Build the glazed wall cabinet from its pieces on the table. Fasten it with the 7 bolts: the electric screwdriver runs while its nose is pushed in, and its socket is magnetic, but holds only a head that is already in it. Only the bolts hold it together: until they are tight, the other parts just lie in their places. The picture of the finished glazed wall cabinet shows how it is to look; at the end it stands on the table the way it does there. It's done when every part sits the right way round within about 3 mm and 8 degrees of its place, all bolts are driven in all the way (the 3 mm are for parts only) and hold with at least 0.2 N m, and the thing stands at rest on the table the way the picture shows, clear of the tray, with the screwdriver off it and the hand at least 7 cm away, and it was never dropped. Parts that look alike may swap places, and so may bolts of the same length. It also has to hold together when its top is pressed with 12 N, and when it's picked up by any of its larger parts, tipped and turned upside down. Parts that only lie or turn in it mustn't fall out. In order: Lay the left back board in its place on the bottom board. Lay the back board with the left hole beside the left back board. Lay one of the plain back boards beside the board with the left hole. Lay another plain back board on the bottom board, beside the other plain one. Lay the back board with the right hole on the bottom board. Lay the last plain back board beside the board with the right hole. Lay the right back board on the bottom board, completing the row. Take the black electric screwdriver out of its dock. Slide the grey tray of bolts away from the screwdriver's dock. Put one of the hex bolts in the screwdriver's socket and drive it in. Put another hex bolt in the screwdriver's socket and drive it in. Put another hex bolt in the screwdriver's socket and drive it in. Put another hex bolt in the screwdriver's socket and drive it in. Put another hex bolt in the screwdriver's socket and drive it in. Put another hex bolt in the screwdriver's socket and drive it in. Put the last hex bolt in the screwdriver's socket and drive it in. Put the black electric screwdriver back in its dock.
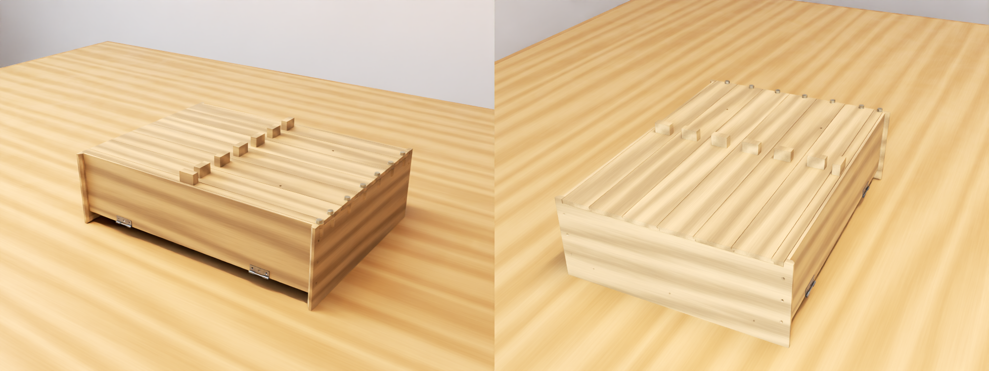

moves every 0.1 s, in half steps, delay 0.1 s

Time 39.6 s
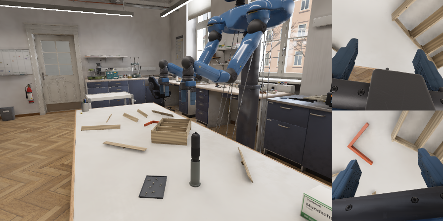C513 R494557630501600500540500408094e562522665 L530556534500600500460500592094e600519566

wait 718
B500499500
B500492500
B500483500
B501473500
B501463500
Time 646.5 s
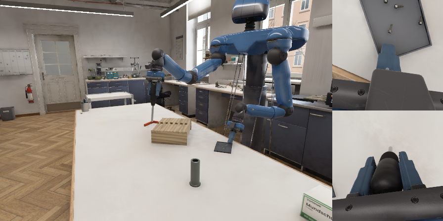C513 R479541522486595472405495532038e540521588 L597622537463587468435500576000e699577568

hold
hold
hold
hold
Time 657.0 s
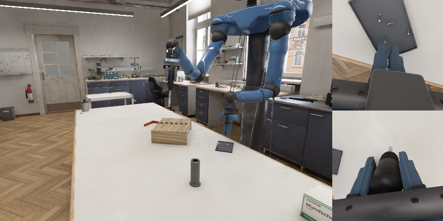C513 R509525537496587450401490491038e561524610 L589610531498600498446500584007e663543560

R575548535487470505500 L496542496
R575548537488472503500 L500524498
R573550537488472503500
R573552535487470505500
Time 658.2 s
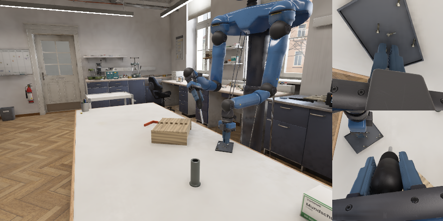C513 R554558559525572435426470439038e599543644 L588618530501600500446500584007e660542559

R508502505498498500500
hold
hold
R500498500
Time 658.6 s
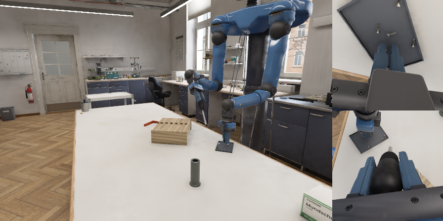C513 R555559560526571435428470438038e600543644 L588618530501600500446500584007e660542559

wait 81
L500500500
L502510502
L504520502
L504520502
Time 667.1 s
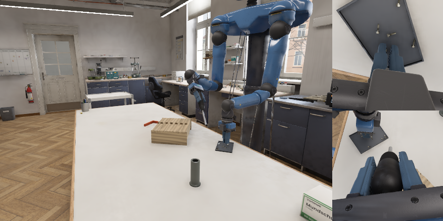C513 R555559560526571435427470438038e600543644 L589620530501600500446500584007e660542559

L500516502
L500514502
L502512500
L502506500
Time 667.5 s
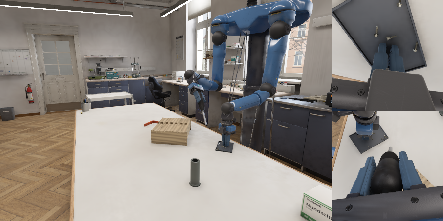C513 R555559560526571435427470438038e600543644 L589624531501600500446500584007e660542559

hold
hold
L502504500500498500493
hold
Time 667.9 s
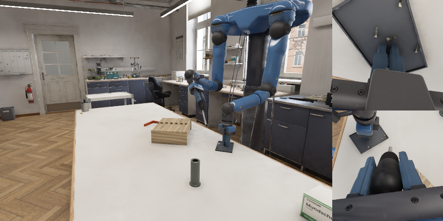C513 R555559560526571435427470438038e600543644 L589624531500600500446500584007e660542559

hold
hold
hold
hold
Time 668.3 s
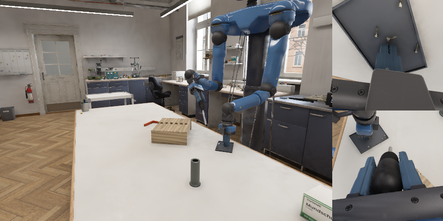C513 R555559560526571435427470438038e600543644 L589624531500600500446500584001e660542559

hold
hold
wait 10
L500490500
L500472500
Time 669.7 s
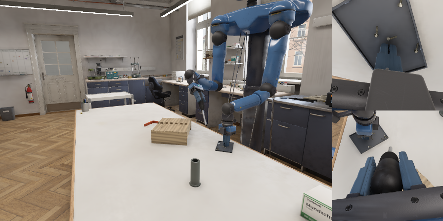C513 R555559560526571435427470438038e600543644 L589624531500600500446500584001e660542559

L492460501506490497500
L484460504516478496500
L473464506527464493500
L465470509533454491500
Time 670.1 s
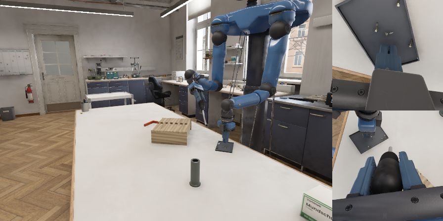C513 R555559560526571435427470438038e600543644 L586616531502600509436495577001e656541557

L459472508535448489500
L457470510535448489500
L457468510535448489500
L459468508537448489500
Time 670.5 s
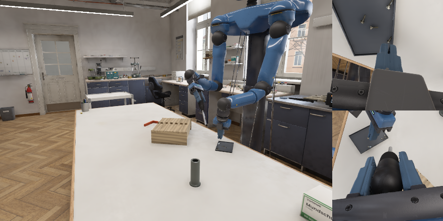C513 R555559560526571435427470438038e600543644 L577609533502594535411485544001e644537549

L457468506537448491500
L455468506535448491500
L453468508535450491500
L453468508533452491500
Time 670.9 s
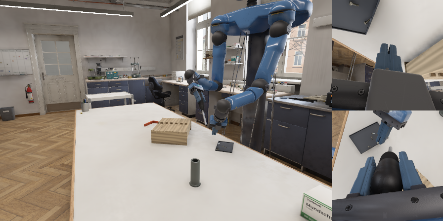C513 R555559560526571435427470438038e600543644 L567602535490581558401486501001e638533542

L463476505527460493500
L476484502518472496500
L488490501510484497500
L496494500
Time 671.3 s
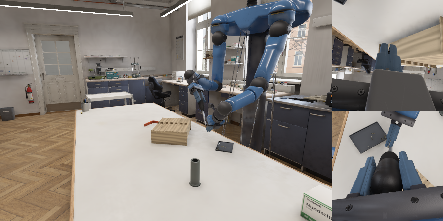C513 R555559560526571435427470438038e600543644 L560598536477570567404494474001e637532539

hold
hold
hold
hold
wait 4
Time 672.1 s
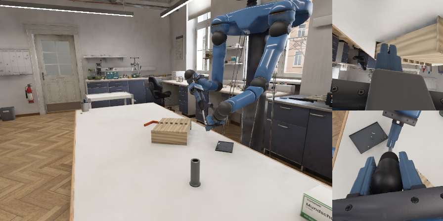C513 R555559560526571435427470438038e600543644 L560597535477570567404494473001e636532539

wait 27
R502500498
R502506496
R502508496
R502506498
R502502498
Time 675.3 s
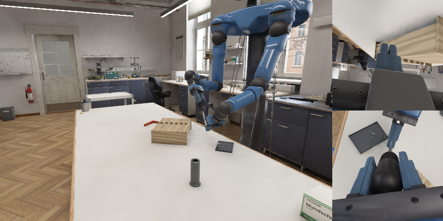C513 R556561559526571435427470438038e600543645 L560597535477570567404494473001e636532539

R502500498
R504500500
R504500500500500498500 L500498500
R502500500501510492500
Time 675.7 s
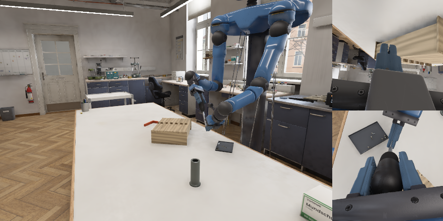C513 R556561558526571435427470438038e601543645 L560598535477570567404494473001e636532539

R500498500504524484500
R500496500504530478500
R500496500504530478500
R500498500504530478500
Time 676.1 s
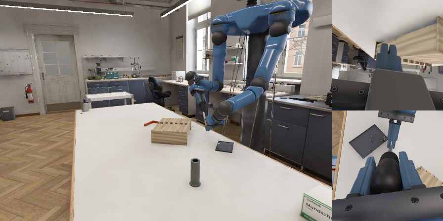C513 R556561558523570432414481452038e603543647 L560597535477570567404494473001e636532539

R498498498506530478500
R498498500506530478500
R500500500504532478500
R500500502504532478500
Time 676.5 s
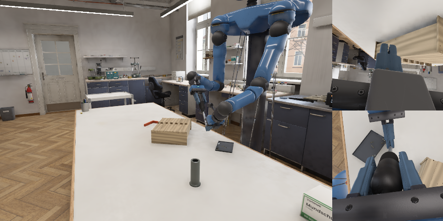C513 R555561558518569430404497473038e605543649 L560597535477570567404494473001e636532539

R500496500504530478500
R500496500504530478500
R498498500504530478500
R498498500504530478500
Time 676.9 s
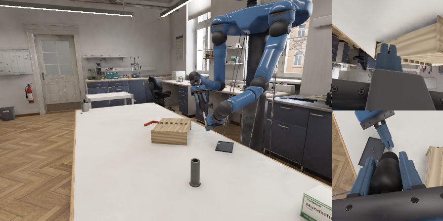C513 R555561558511569428401513497038e607543650 L560597535477570567404494473001e636532539

R498498500504528478500
R500498500503518486500
hold
R502496500
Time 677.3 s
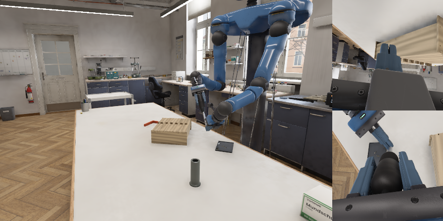C513 R555561558507570429404525515038e608543651 L560597535477570567404494473001e636532539

hold
hold
hold
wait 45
L500502500500500500515
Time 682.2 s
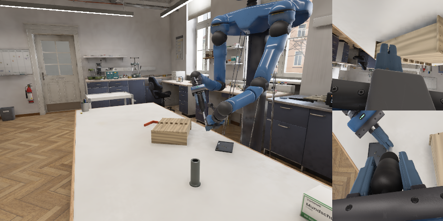C513 R555561557507570429404525514038e608543651 L560597535477570568404494473001e636532539

L500502500500500500507
R502496500
L502500500
L502498500
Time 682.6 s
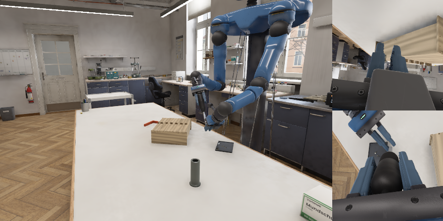C513 R555561557508570429404525514038e608543651 L560598535477570568404494473007e636532539

L505490490
L510478477
L515476471494506501500
L518482476487516505500
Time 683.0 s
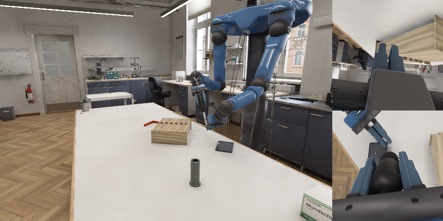C513 R555561557508570429404525514038e608543651 L562594531478571567404493474007e637532538

R497486506 L524502482479532506500
R491472511504502500500 L531522487471544507500
R472462495516504502500 L535530489465550509500
R451460471528506505500 L537532487463552511500
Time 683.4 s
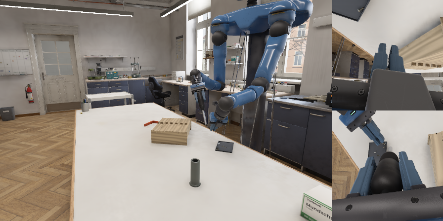C513 R552556558506574433404524517038e604543647 L568597528491583555401485506007e638533540

R434468452536506505500 L536530485463554511500
R425474445540508506500 L532530485465552509500
R421484442542510506500 L530530485465552509500
R421494444543510508500 L530528483463552511500
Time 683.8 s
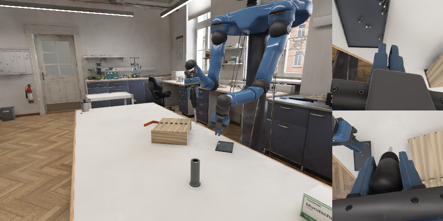C513 R536552546500591458405513528038e583538624 L575604524502595532414485548007e642536546

R434504452537508508500 L530528485463552511500
R451514463528506505500 L529532489465550511500
R472524479518504504500 L525534490471542509500
R491530493 L517536494477532506500
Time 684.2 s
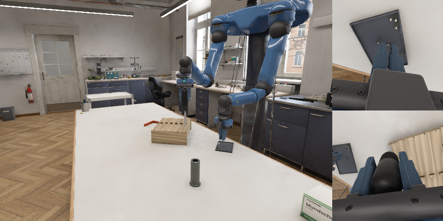C513 R524555538495598480406502534038e573529608 L581611521502600507438496579007e651540553

R500524502 L509536495486518503500
L504536500
L502522502
R500498500
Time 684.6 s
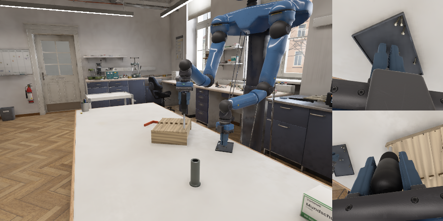C513 R524558538494598480406502534038e574530609 L582618521501600500445500584007e652540554

hold
hold
hold
L500500500
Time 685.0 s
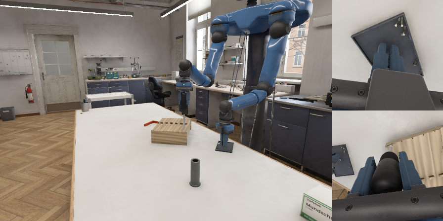C513 R524558538494598480406502534038e573530609 L582618521501600500445500583007e652540554

L500500500
hold
hold
hold
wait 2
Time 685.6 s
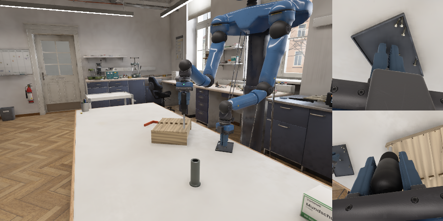C513 R524558538494598480406502534038e573530609 L582618521501600500445500583007e652540554

hold
hold
hold
hold
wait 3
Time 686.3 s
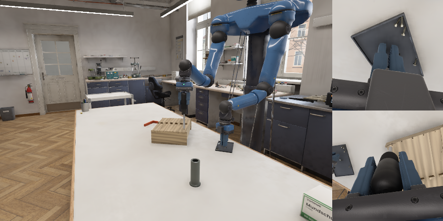C513 R524558538494598480406502534038e573530609 L582618521501600500445500583007e652540554

hold
hold
hold
hold
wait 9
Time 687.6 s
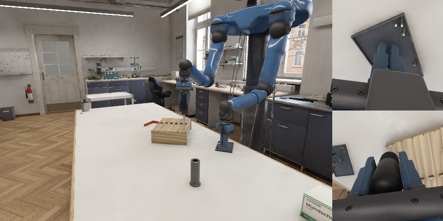C513 R524558538494598480406502534038e573530609 L582618521501600500445500583007e652540554

hold
hold
hold
hold
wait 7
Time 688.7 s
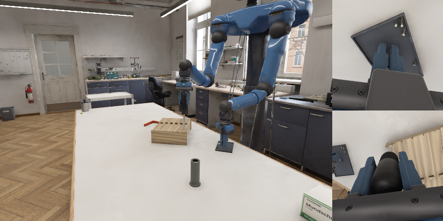C513 R524558538494598480406502534038e573530609 L582618521501600500445500583007e652540554

hold
hold
hold
hold
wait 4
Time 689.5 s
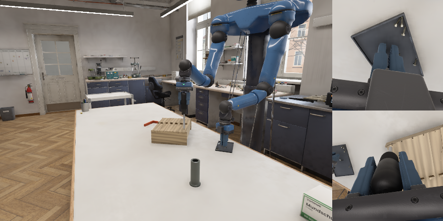C513 R524558538494598480406502534038e573530609 L582618521501600500445500583007e652540554

hold
hold
hold
hold
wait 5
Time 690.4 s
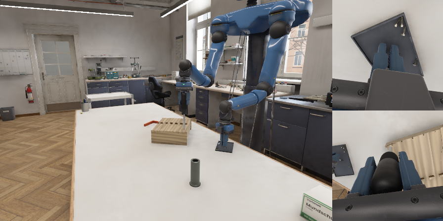C513 R524558538494598480406502534038e573530609 L582618521501600500445500583007e652540554

hold
hold
hold
hold
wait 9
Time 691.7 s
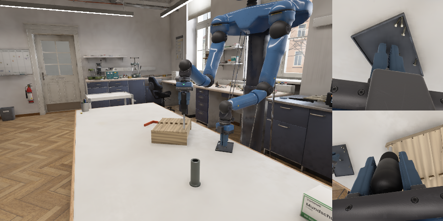C513 R524558538494598480406502534038e573530609 L582618521501600500445500583007e652540554

hold
hold
hold
hold
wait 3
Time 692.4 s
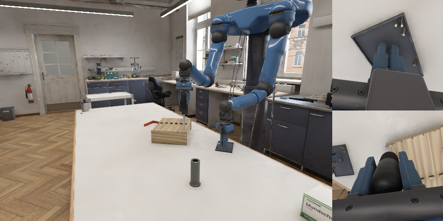C513 R524558538494598480406502534038e573530609 L582618521501600500445500583007e652540554

hold
hold
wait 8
R500498500
R496500498
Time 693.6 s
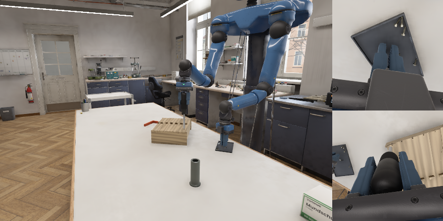C513 R524558538494598480406502534038e573530609 L582618521501600500445500583007e652540554

R492502497
R492502497
R496502500
R500502502
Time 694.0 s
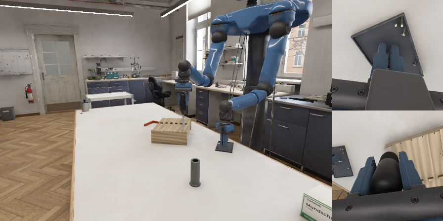C513 R523560537494598480406502534038e573529608 L582618521501600500445500583007e652540554

R500502502
R502502502
R502502502
hold
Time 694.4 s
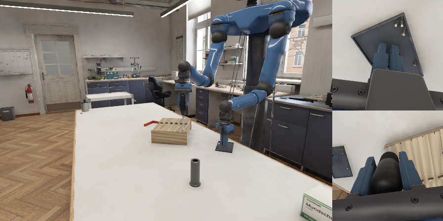C513 R523561538494598480406502534038e573530609 L582618521501600500445500583007e652540554

R500500500
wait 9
R500496502
R502492502
R500492500
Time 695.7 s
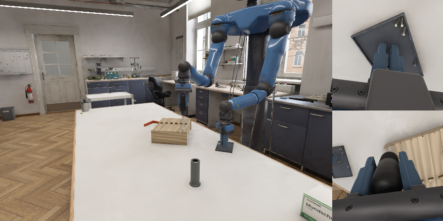C513 R523560538494598480406502534038e573530609 L582618521501600500445500583007e652540554

R500494498
hold
R502498500
hold
R500500502
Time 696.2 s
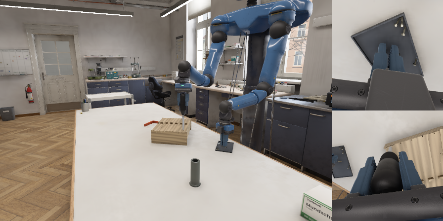C513 R523560537494598480406502534038e573530609 L582618521501600500445500583007e652540554

R500502500
R500502500
hold
hold
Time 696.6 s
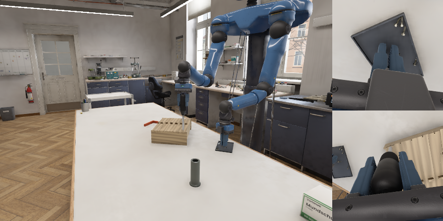C513 R523561537494598480406502534038e573529609 L582618521501600500445500583007e652540554

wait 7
R500496500
R502492502
R500490500
R500492498
R500496498
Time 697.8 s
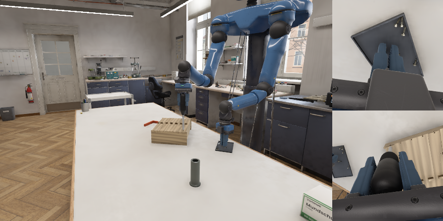C513 R522560537494598480406502534038e573529609 L582618521501600500445500583007e652540554

hold
R500498500
hold
R502502500
R502502500
